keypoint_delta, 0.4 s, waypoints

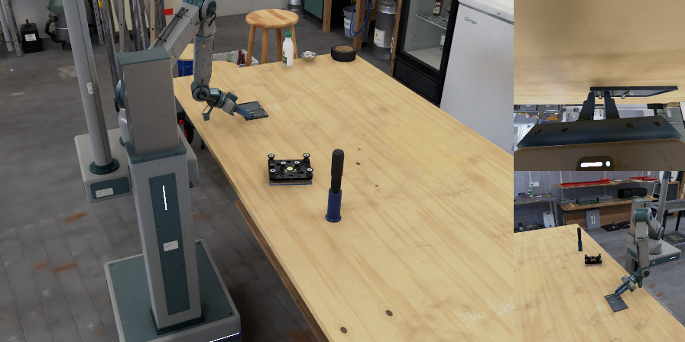R -52 984 1973, 78 58 23, -33 7 94, 17. Base. Camera 1006, -1 54 84, 100 1 0

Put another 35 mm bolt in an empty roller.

R499500500495501516506499485 B500500500
